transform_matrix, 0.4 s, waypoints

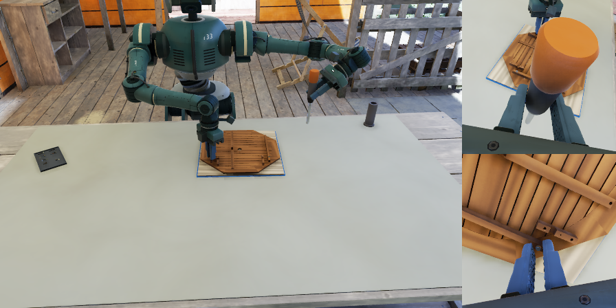R 481 60 42, 1 0 -100, 82 57 1, 12. L 406 442 247, 13 -79 -60, -99 -17 1, 29. Base. Camera 1610 95 793, -83 3 -55, 5 100 -1
right matrix: -0.571 0.821 0.010 0.481 0.821 0.571 0.003 0.060 -0.003 0.010 -1.000 0.042; gripper: 0.012
left matrix: 0.107 -0.986 0.129 0.406 -0.587 -0.167 -0.792 0.442 0.803 0.009 -0.596 0.247; gripper: 0.029
base: 0.000 0.000 0.000

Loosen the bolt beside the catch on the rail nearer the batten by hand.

right matrix: -0.307 0.952 0.004 0.481 0.952 0.307 0.002 0.060 0.000 0.005 -1.000 0.041; gripper: 0.000
left matrix: 0.107 -0.986 0.129 0.406 -0.586 -0.167 -0.793 0.442 0.804 0.009 -0.595 0.247; gripper: 0.000
